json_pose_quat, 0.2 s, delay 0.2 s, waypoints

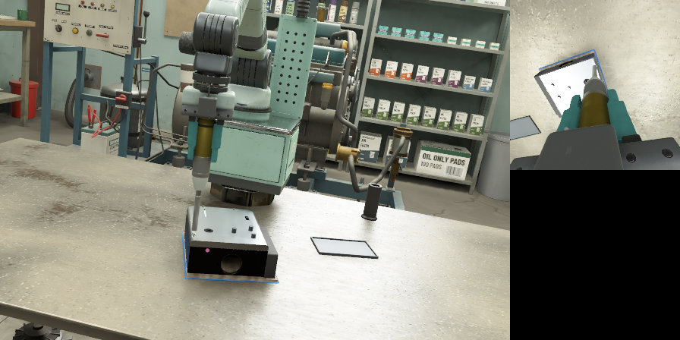R 560 16 251, 0 0 -100, 22 -98 0, 33. Camera 1536 284 501, -95 -16 -26, -20 97 14
{"arm": {"position": [0.560, 0.016, 0.251], "rotation": [0.001, -0.994, -0.110, 0.000], "gripper": 0.033}}

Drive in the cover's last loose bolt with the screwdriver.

{"arm": {"position": [0.556, 0.015, 0.250], "rotation": [0.003, -0.994, -0.110, 0.001], "gripper": 0.000}}
